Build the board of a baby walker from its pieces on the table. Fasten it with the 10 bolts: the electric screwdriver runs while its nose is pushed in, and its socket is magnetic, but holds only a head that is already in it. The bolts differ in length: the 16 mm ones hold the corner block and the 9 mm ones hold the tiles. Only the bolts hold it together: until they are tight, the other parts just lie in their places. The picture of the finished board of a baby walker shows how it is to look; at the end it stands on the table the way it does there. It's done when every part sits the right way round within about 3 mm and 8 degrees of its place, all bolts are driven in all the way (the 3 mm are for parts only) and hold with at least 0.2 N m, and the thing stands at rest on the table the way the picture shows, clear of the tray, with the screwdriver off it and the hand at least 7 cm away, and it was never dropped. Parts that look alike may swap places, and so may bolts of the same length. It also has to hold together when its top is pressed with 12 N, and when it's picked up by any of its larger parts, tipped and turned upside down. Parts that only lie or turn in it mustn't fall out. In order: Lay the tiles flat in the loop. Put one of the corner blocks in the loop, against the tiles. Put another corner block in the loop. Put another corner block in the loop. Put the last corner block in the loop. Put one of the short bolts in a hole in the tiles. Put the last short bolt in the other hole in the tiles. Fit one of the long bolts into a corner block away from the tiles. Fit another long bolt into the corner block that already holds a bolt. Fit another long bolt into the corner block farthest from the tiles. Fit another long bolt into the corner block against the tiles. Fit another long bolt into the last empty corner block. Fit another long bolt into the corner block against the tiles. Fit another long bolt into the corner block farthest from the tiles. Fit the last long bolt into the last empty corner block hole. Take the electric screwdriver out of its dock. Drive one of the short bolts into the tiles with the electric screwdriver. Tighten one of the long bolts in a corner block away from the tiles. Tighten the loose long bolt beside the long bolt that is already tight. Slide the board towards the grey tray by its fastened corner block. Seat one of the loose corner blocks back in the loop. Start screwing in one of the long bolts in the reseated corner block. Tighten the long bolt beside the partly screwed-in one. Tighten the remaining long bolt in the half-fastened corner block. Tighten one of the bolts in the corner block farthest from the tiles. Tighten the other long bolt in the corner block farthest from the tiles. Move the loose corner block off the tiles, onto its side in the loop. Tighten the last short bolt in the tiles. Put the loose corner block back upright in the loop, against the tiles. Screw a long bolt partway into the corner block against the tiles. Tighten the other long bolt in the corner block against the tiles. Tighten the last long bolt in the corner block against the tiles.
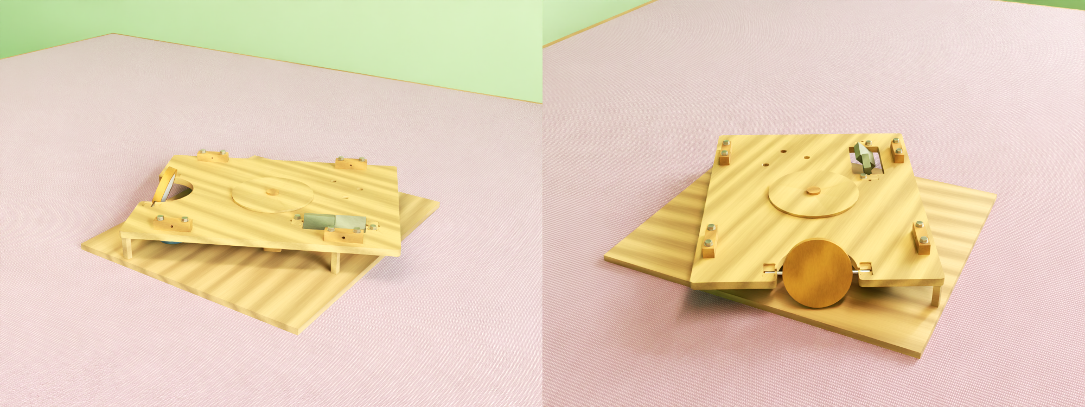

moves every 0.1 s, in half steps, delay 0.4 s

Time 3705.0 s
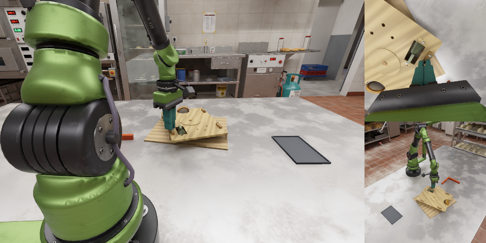C526 R484571376500600500440500420005e467458324

R504500498499580501500
R504500498499578501500
R503500497499578499500
R503500497499578499500
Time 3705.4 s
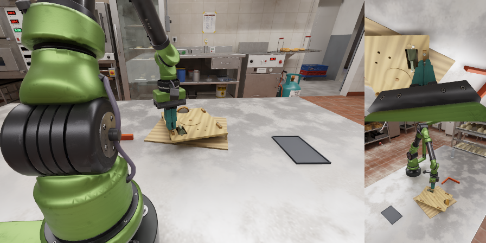C526 R485571377501600500406501466005e463459325

R501500496500578500500
R500500497500578500500
R500498497499578501500
R500498497499578501500
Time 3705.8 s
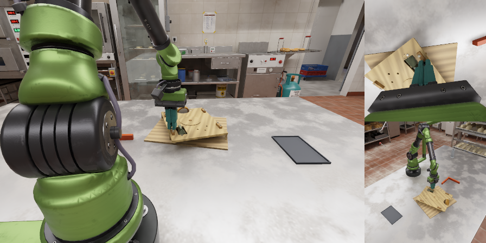C526 R486571377501600500403501523005e460460326

R501498499500580500500e475506507
R503500497500578500500
R501500496500578500500
R501500496501574499500
